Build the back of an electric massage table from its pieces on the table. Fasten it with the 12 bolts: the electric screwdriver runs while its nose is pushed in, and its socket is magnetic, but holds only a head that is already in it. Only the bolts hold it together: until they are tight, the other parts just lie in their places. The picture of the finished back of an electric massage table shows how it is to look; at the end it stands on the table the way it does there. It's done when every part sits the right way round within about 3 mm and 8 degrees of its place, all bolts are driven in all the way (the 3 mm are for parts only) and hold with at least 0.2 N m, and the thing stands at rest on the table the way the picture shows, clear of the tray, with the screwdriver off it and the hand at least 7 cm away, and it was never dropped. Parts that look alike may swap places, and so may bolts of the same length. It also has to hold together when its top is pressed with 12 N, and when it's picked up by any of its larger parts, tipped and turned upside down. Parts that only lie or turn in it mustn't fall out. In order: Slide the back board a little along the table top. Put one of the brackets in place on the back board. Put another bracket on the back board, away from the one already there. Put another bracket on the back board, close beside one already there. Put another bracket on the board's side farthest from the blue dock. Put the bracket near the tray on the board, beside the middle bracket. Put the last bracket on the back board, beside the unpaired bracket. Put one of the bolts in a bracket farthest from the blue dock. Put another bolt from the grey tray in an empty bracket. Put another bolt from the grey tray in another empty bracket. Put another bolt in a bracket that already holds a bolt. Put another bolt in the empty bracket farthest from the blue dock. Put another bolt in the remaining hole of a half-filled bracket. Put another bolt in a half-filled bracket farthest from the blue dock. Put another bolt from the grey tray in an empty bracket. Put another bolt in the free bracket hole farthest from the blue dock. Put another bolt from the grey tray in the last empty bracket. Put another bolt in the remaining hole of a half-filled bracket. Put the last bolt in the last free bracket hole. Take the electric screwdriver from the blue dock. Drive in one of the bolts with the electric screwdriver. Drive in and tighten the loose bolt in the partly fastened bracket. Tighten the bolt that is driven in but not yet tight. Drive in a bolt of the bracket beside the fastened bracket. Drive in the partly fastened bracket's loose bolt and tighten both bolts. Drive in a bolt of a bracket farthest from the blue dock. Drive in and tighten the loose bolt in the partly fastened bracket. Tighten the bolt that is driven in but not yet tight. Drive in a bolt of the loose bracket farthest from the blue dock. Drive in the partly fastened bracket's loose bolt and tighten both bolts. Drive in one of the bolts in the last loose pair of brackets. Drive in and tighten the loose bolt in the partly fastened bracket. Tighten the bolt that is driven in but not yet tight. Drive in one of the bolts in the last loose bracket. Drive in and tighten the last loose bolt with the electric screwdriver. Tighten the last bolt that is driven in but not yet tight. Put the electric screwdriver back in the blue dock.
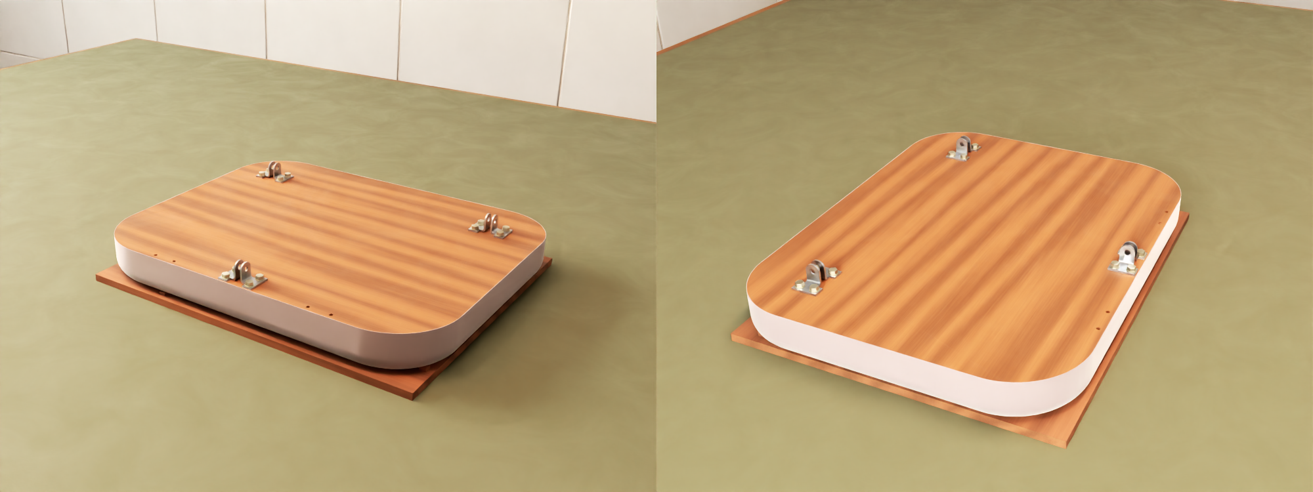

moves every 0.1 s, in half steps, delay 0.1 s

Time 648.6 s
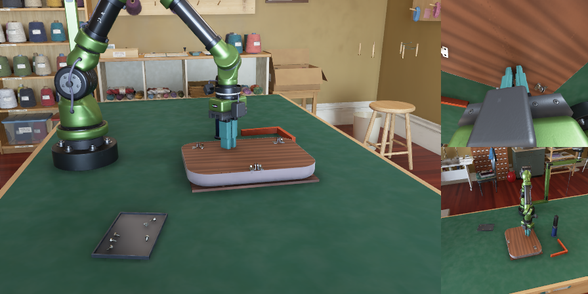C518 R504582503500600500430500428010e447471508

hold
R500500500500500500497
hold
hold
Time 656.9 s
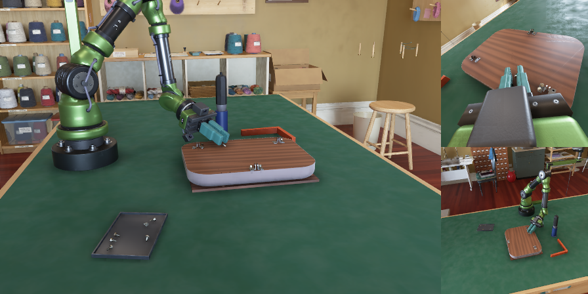C518 R502578506567536435430501428014e449481543

hold
R500502500
hold
hold
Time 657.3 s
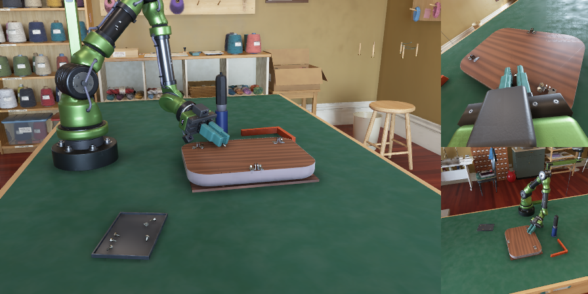C518 R502579506567536435430501428014e449482543

hold
hold
R500500500500500500496
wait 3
R500500500499500501497
hold
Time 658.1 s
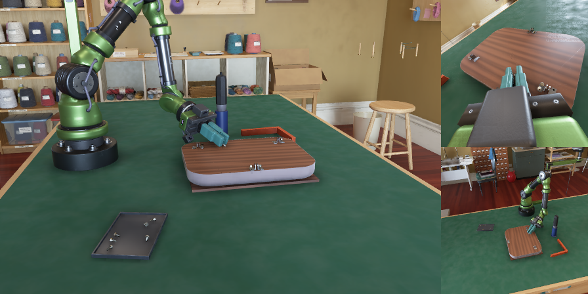C518 R502579506567536435430500428005e449482543

R500500500500500500497
hold
hold
R500500500500500500505
hold
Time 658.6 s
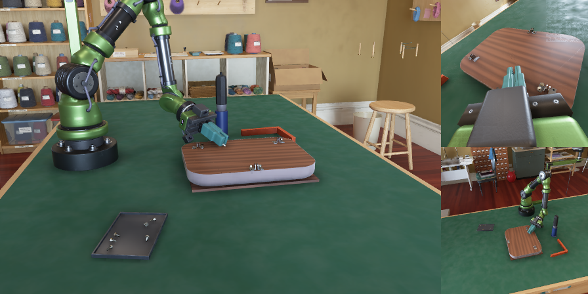C518 R502579506567536435430500428005e449482543

hold
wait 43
R500498500
R500492500
R500482500
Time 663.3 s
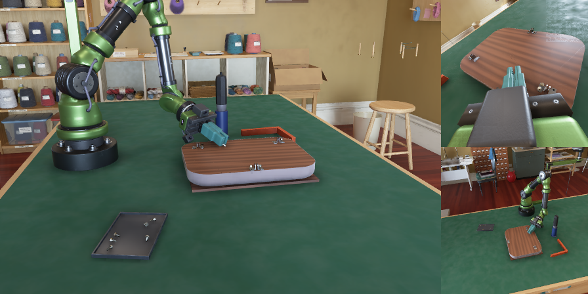C518 R502578506567536435430500428005e448481543

R506472505506500505500
R515466511514500515500
R533466517524498527500
R552468520533496538500
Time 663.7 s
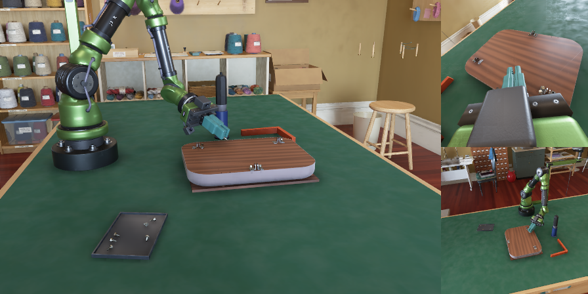C518 R504572507564545438430500428005e441472533

R563476519539496540500
R567484518539494540500e501488439
R569490513537494539500
R569496511535496539500e547516445
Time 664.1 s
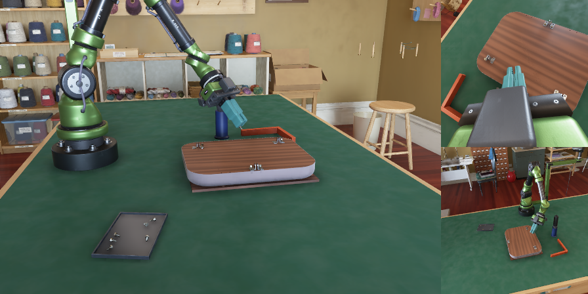C518 R518568511547577456433500426005e440468519

R569502511536496541500
R567508504536496543500
R565510499538496542500
R558516496536496541500
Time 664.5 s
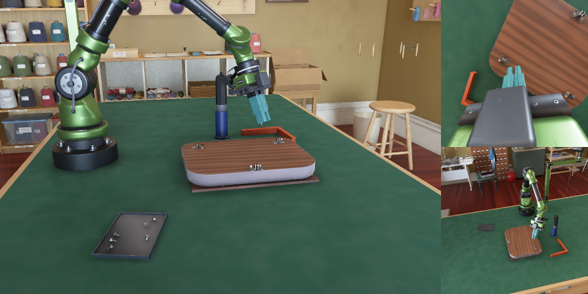C518 R532568512521596480434499425005e456477507

R551518495531496534500
R539522492524498527500
R529524491518500519500
R517524493511500512500
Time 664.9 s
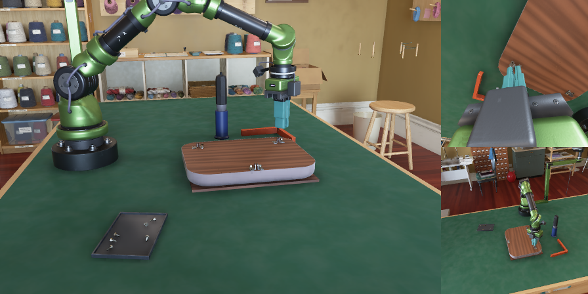C518 R542572511497600502435500424005e471494501

R510520495
R503512497501500501500
hold
R500500500
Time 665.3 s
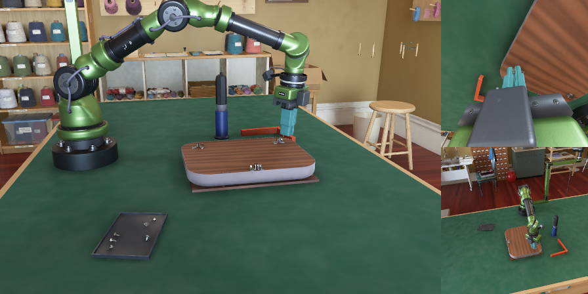C518 R544576510493600506435500424005e473497500

hold
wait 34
R500504500
R501508499
R501510499
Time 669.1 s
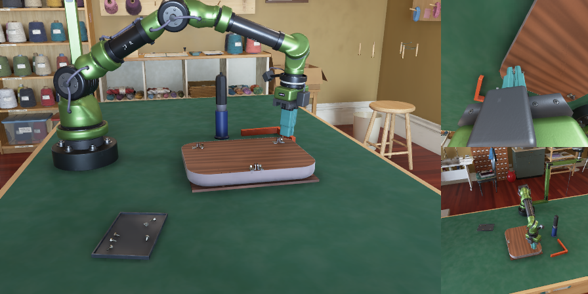C518 R544577510493600506435500424005e473498500

R501508501
R501508501
R501510501
R500508500
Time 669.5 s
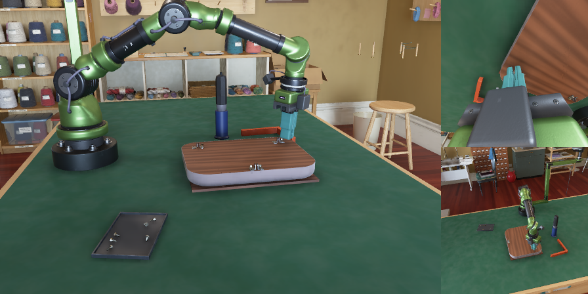C518 R544579510494600506435500424005e474499500

R500506500
R500506500
R499506501
R499504501
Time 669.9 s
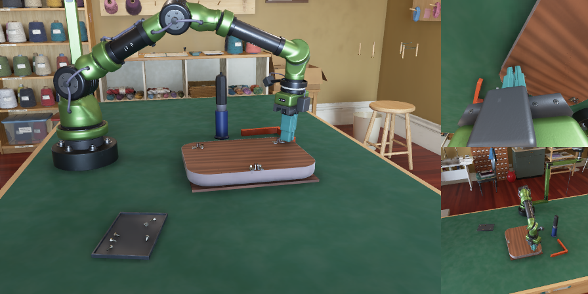C518 R544580510494600506435500424005e474499500

hold
R500506500
hold
hold
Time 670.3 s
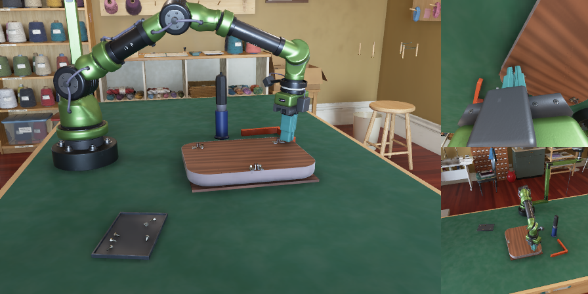C518 R544580510494600506435500424005e474499500

hold
hold
hold
hold
